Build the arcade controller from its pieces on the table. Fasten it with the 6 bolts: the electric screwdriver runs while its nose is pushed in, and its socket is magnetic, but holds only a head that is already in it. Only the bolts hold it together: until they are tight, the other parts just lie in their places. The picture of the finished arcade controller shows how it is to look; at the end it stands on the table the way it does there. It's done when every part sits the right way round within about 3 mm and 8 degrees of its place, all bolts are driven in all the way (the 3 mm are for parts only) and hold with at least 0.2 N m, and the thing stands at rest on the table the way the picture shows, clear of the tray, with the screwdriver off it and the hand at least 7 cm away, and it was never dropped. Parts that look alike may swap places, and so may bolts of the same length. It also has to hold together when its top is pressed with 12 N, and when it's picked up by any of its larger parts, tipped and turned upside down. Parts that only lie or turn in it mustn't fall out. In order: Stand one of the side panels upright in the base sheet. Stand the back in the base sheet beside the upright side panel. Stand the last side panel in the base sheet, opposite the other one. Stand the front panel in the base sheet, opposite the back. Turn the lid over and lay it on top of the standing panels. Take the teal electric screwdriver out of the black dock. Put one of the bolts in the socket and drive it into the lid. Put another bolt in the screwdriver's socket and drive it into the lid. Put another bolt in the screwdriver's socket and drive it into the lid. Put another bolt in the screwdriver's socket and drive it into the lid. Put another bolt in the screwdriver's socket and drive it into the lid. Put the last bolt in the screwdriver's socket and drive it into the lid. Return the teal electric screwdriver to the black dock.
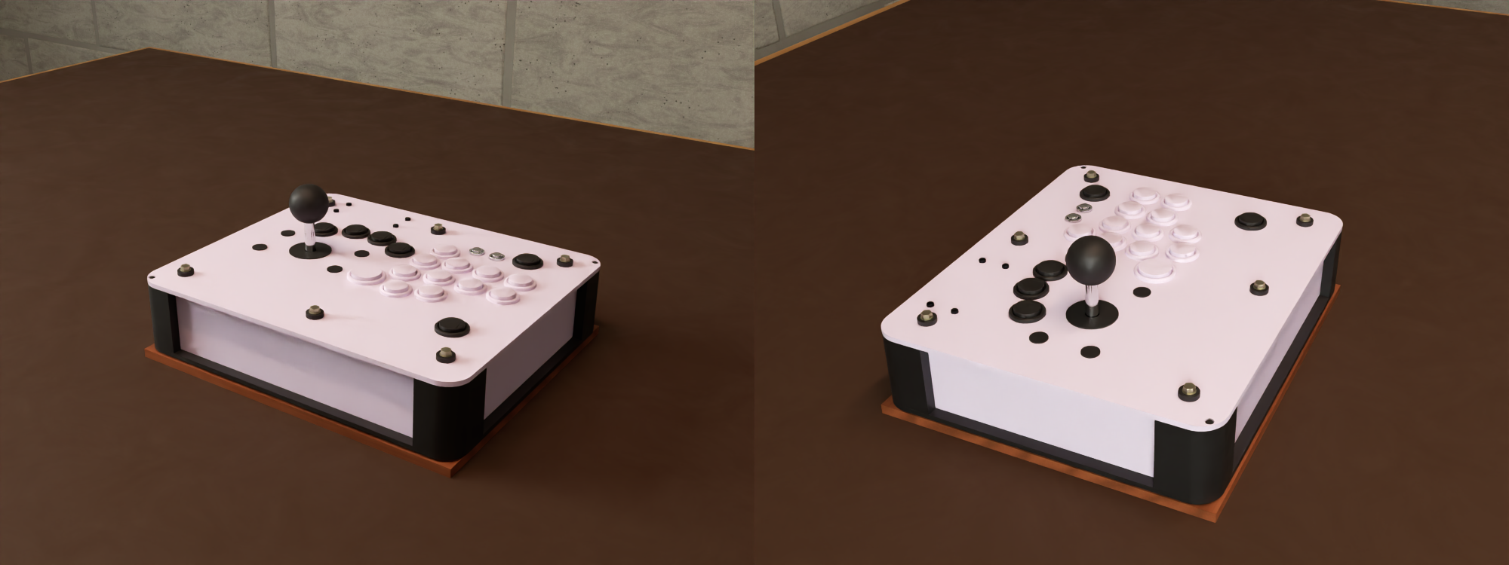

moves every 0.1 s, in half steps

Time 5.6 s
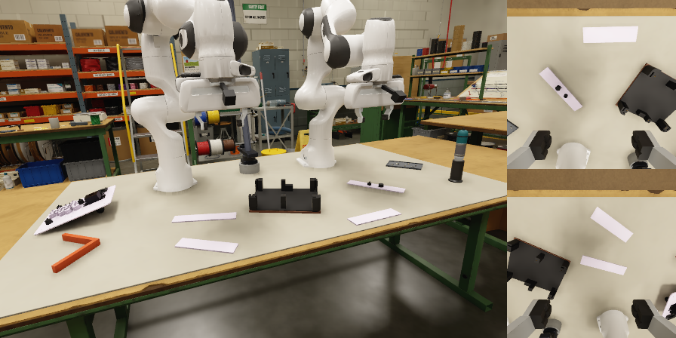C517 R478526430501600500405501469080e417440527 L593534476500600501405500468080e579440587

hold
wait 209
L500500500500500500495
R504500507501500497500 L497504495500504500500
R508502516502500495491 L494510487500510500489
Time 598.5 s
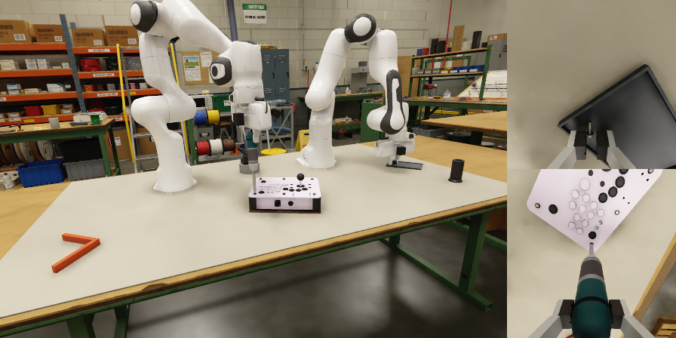C517 R496544472500600501547501412033e415439541 L662602576501600500595499530010e619451580

L508502503
L510500506
L513498505
L513498503
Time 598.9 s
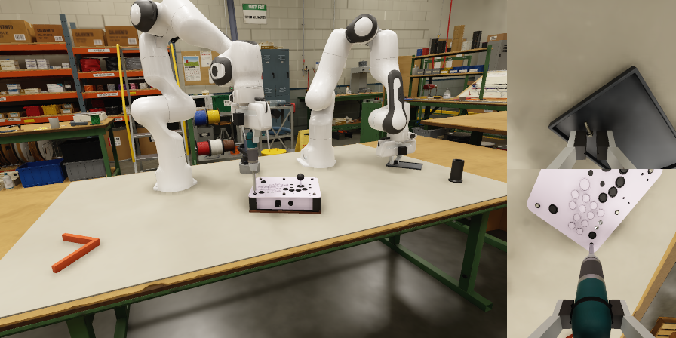C517 R496544472500600501547501412033e415439541 L664602577500600500595500530010e619452580

L513500503
L511496504
L507488501
L504476498
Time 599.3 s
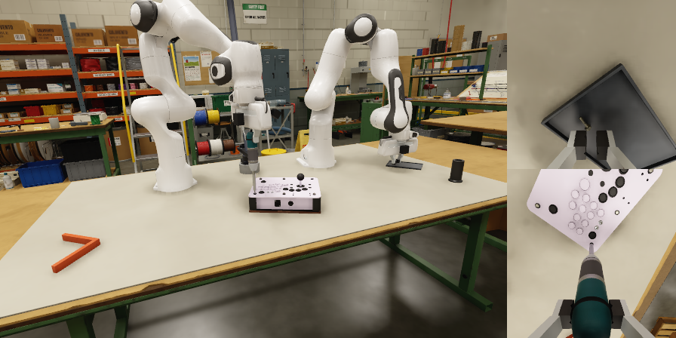C517 R496544472500600501547501412033e415439541 L666600578500600500595500530010e618451580

L502464499
L500462500
L500470500
L498484501
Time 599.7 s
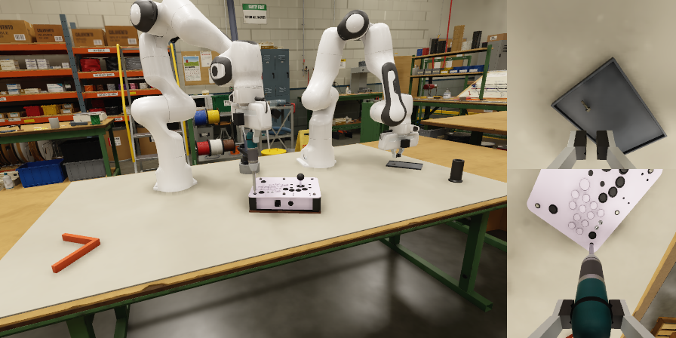C517 R496544472500600501547501412033e415439541 L666593578501600500595499530010e610447582

hold
hold
hold
hold
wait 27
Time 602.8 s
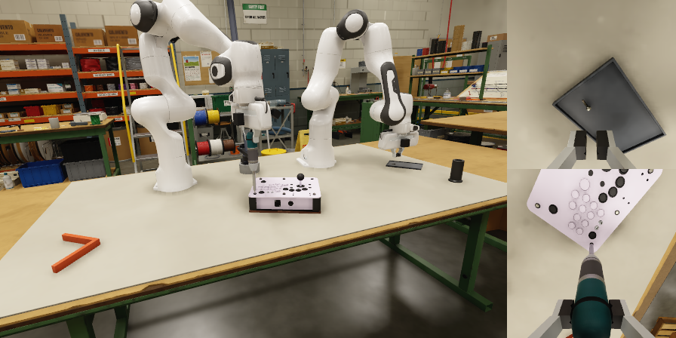C517 R496544472500600501547501412033e415439541 L666593578501600500595499530010e610446582

hold
hold
hold
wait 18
R500500500
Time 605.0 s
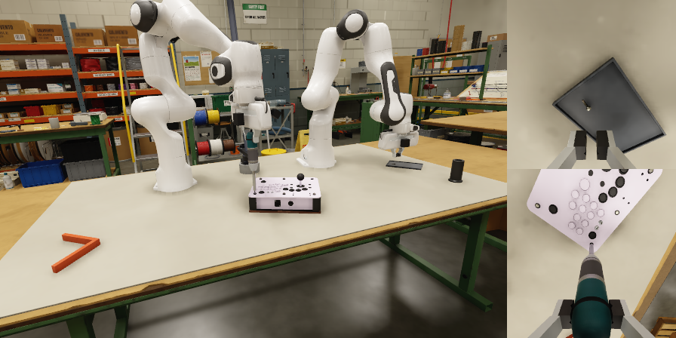C517 R496544472500600501547501412033e415439541 L666593578501600500595499530010e610446582

R500506500
R500512500
R500512500
R500512500
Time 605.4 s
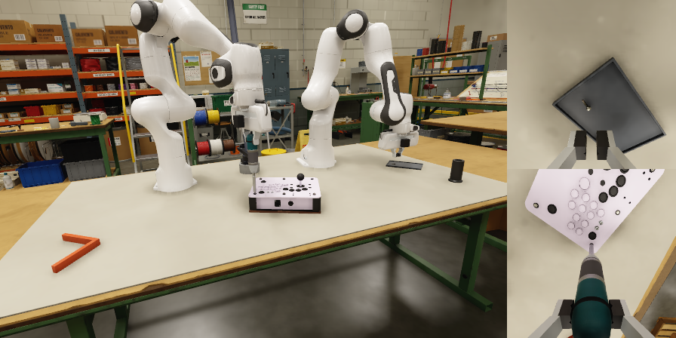C517 R496546471500600501547501412033e416439540 L666593578501600500595499530010e610446582

R500514500
hold
R501510502
hold
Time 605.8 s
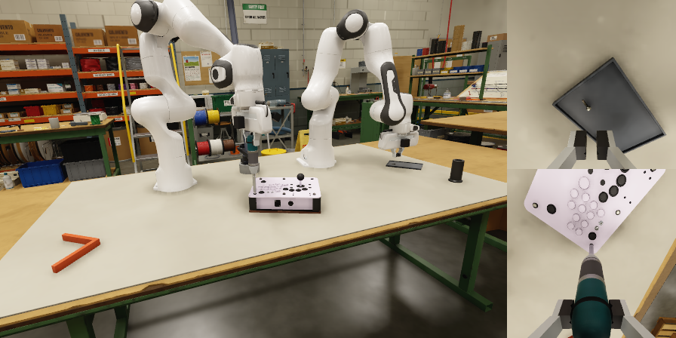C517 R496546471500600501547501412033e417439540 L666593578501600500595499530010e610446582

R499512503
R498512501
hold
hold
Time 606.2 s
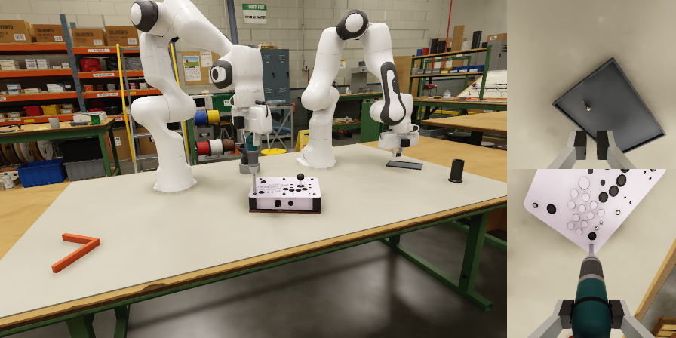C517 R496546471500600501547501412033e417439540 L666593578501600500595499530010e610446582

R501514502
hold
hold
R498512501
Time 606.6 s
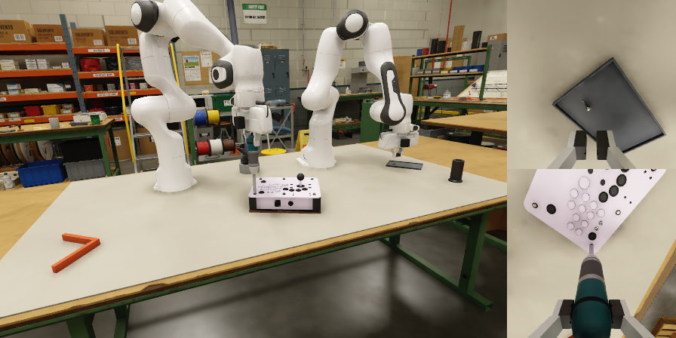C517 R496546471500600501547501412033e417439539 L666593578501600500595499530010e610446582

hold
hold
R499514503
hold
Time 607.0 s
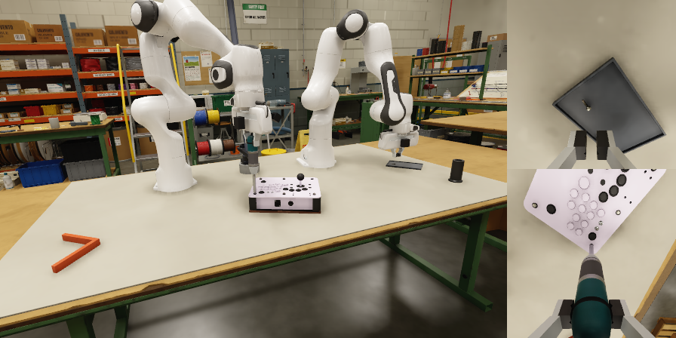C517 R496547471500600501547501412033e417439539 L666593578501600500595499530010e610446582

hold
hold
hold
hold
